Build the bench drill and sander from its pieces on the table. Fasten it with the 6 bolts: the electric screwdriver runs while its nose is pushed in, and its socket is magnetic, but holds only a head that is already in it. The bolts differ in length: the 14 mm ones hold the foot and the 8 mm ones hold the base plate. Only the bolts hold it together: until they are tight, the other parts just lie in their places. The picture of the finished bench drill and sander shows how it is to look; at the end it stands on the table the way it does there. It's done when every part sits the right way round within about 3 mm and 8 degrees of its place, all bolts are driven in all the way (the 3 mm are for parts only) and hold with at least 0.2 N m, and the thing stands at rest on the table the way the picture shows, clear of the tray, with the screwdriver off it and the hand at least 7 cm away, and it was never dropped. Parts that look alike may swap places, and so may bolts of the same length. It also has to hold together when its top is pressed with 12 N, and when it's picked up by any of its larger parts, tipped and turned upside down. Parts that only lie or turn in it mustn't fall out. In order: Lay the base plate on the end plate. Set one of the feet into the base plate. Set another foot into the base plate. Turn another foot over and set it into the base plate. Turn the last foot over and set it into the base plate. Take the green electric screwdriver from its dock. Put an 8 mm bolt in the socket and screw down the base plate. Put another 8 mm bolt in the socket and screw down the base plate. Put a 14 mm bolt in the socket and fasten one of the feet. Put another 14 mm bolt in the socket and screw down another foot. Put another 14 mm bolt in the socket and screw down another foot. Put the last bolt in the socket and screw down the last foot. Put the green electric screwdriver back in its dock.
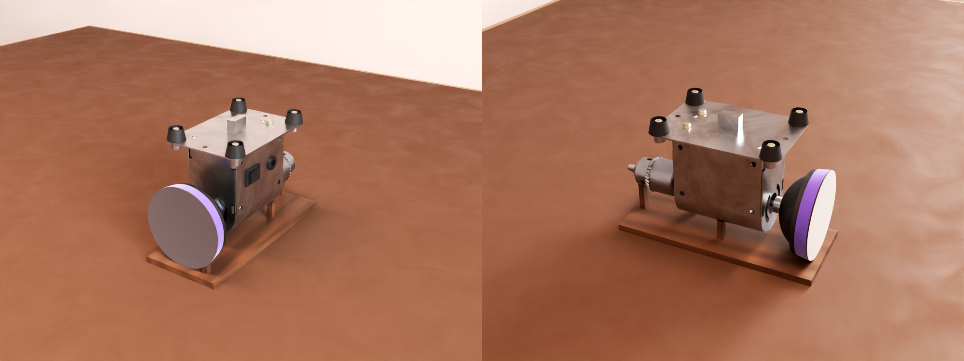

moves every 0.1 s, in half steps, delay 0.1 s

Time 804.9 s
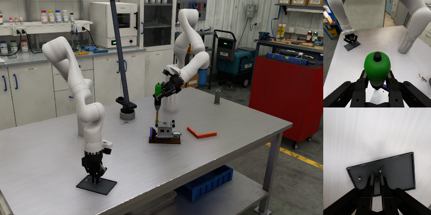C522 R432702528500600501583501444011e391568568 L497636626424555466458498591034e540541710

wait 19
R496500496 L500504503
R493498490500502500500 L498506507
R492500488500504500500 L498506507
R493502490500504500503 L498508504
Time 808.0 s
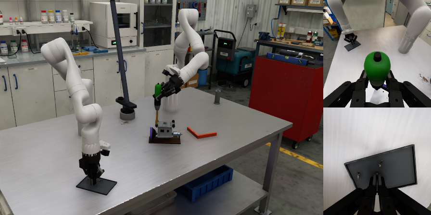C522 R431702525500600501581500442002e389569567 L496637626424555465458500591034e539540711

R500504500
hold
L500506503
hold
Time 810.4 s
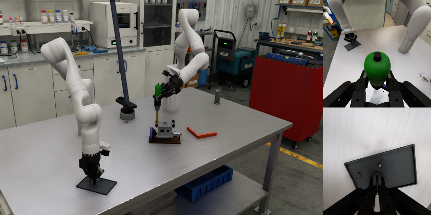C522 R431702525500600500581500442002e389570567 L496637626424555465457499591034e540541710

hold
hold
hold
L500508500
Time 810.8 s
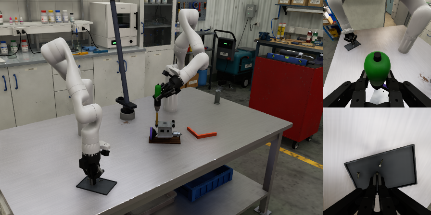C522 R431702525500600500581500442002e389569567 L496638626424555465457500591034e540541710

hold
hold
hold
hold
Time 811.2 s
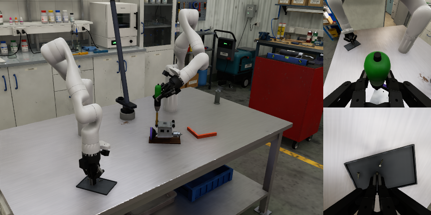C522 R431702525500600500581500442002e389569567 L496638626424555465458499591034e540541710

L497508500
hold
hold
hold
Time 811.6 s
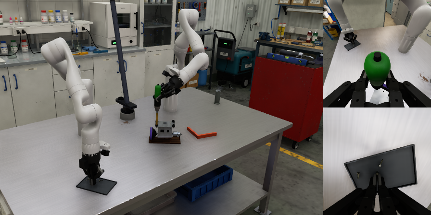C522 R431702525500600500581500442002e389569567 L496638626424555465458499591034e540541710

hold
hold
hold
L500508500
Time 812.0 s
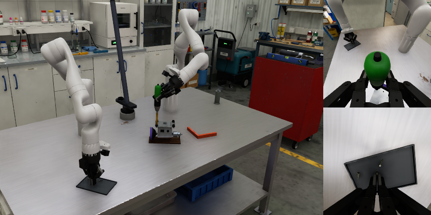C522 R431702525500600500581500442002e389569567 L496638626424555465457499591034e540541710

hold
hold
L499508501
hold
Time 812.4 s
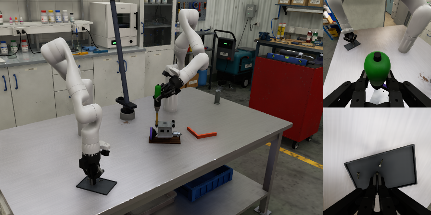C522 R431702525500600500581500442002e389569567 L496638626424555465458499591034e540541710

hold
hold
hold
hold
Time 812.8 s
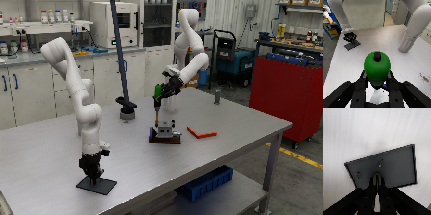C522 R431702525500600500581500442002e389570567 L496638626425555464457499590034e540541710

hold
hold
hold
hold
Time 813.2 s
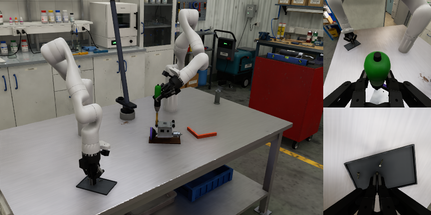C522 R431702525500600500581500442002e389570567 L496638626424555465457500590034e540541710

hold
hold
hold
hold
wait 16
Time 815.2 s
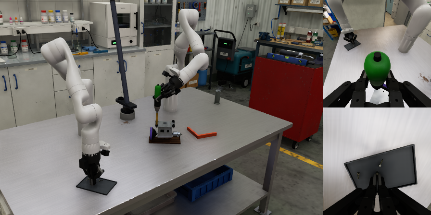C522 R431702525500600500581500442002e389570567 L496638626424555465457500591034e540541710

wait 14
R501490501 L499496501
R503470503 L497480503
R507444507504500496500 L494456494
R512428516516500490500 L491428481
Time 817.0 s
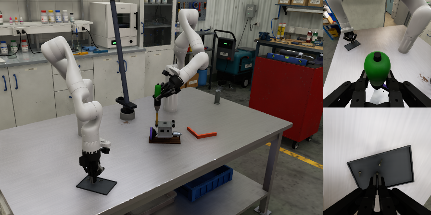C522 R431696526501600501581500442002e388567570 L496634626424555464457500590034e539540712

R518434524524500485500 L484428457
R526448533530500479500 L476444434
R533468546533500477500 L466462419
R538478555533500477500 L461474413
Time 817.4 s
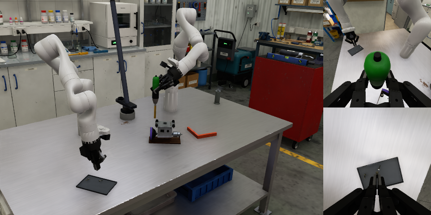C522 R436684533514597520581500442002e380568569 L491622613425556466458499591034e536541709

R547484560533500477500 L462486414
R551488565535500475500 L469494421
R551490562535500475500 L480508447
R547490560535500475500 L492524477
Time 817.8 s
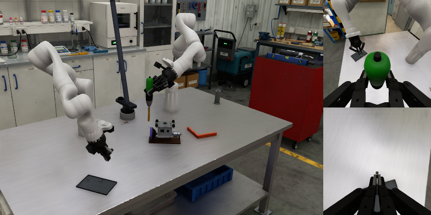C522 R445681544528588539581500442002e376574566 L485621598424556466458499591034e535546699

R547490560533500477500 L500524494
R548488562533500477500
R549488563533500477500
R548488562533500477500
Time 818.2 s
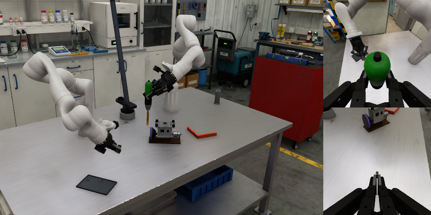C522 R455679557541570558582500442002e372585560 L485625597424555465458500591034e535548696

R548488559533500477500
R547488560533500477500
R547486560533500477500
R545484559532500478500
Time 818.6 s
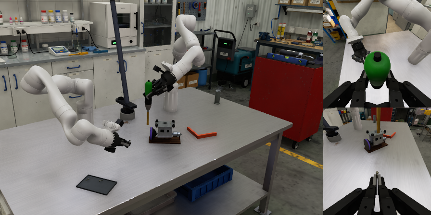C522 R465676570551547572582500442002e370598554 L485625597424555465458500591034e535548696

R547484558530500477500 L500498500
R548486559530500477500
R551490568530500479500
R553488573524502482500
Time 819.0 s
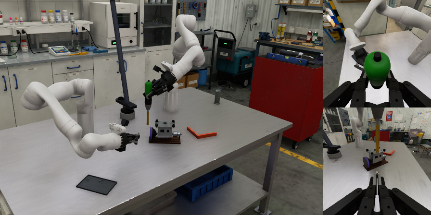C522 R477673584556518581582500443002e370619549 L485625597424555465458500591034e535548696

R548492568516502488500
R534496550
R519500529
hold
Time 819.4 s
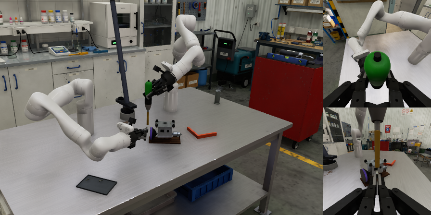C522 R485671595558509581582500442002e372625548 L485625597424555465458500591034e535548696

R500500500
hold
hold
hold
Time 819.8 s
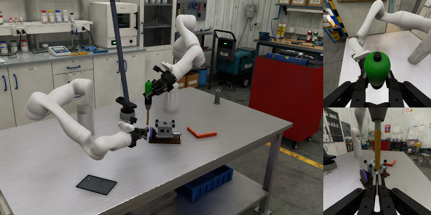C522 R485671596558509581581500442002e372625548 L485625597424555465458500591034e535548696

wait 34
L500502500
L500506500
L499508501
L499508499
L499506499
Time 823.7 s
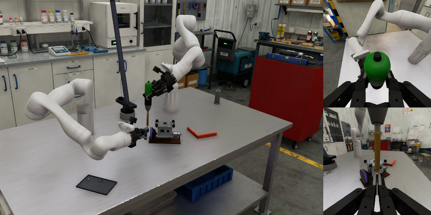C522 R485671596558509581581500442002e372625548 L484626597424555465458499591034e535548696

L500506500
L497502503
L497500506
hold
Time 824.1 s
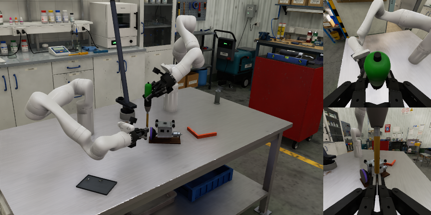C522 R485672596558509581581500442002e372625548 L484627597424555465458500591034e535548696

hold
hold
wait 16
L504500499
L507500499
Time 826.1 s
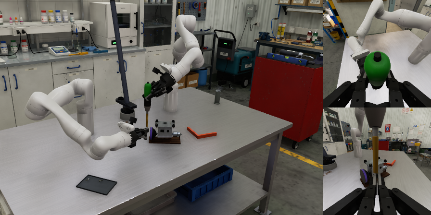C522 R485672596558509581581500442002e372625548 L484627598424555465458500591034e535548696

L509502497
hold
L501502499
L503500497
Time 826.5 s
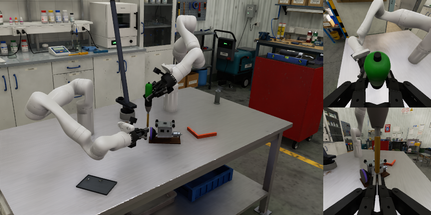C522 R485672596558509581581500442002e372624548 L485627597424555465458499591034e536548695

hold
hold
hold
hold
hold
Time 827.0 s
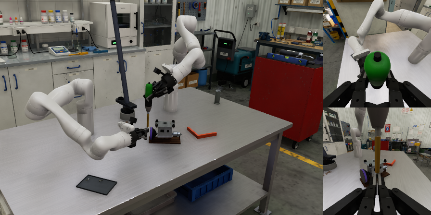C522 R485672596558509581581500442002e372625548 L485627597424555465458499591034e536549695

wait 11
L501502501
L498506504
L497508506
L497510503500500497500
hold
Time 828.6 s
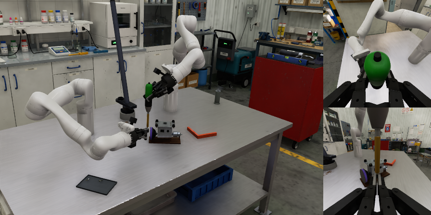C522 R485672596558510581581500442002e372625548 L485628598424555464457500590034e536548696

L499508501
L501510501
hold
L500512500
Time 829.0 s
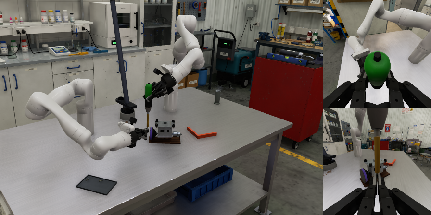C522 R485672596558510581581500442002e372624548 L485628598424555464457500590034e536548696

L499512501
L499512501
hold
R500496500501500499500 L500506500
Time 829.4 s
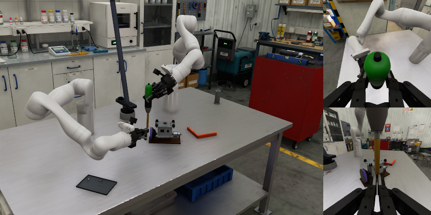C522 R485672596558510581582500442002e372624548 L485629598425555464457500590034e536549695

L500500500
L501494501
hold
hold
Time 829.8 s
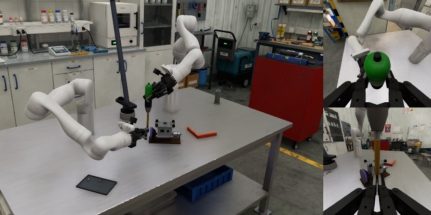C522 R485671596558509581582500442002e372625548 L485628597424555465458500591034e536548695

hold
R500500500
hold
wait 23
R500500500500500500514
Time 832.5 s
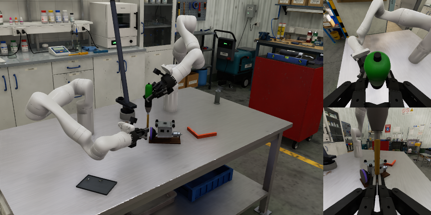C522 R485671596558509581582500442002e372625547 L485628598424555465458500591034e536548695

R500500500500500500510
L499498501
hold
hold
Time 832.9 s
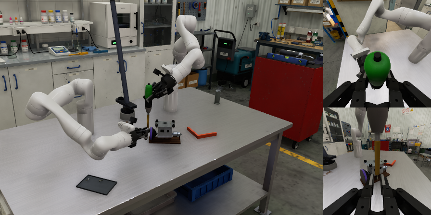C522 R485671596558509581582500442016e372625547 L485629598425556465458500591034e535548696

hold
hold
hold
R494500494 L504494504
R485500481 L512486513
